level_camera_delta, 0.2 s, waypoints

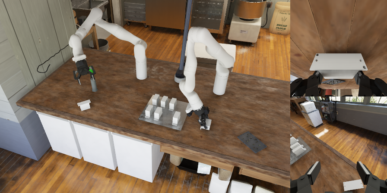R -424 932 1353, 31 60 -74, -94 9 -32, 85. L 375 1155 1150, 47 86 -18, 36 0 93, 65. Camera 1190, -2 62 78, 100 3 0

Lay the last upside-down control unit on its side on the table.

R467532523490490503500 L500499500500500500490
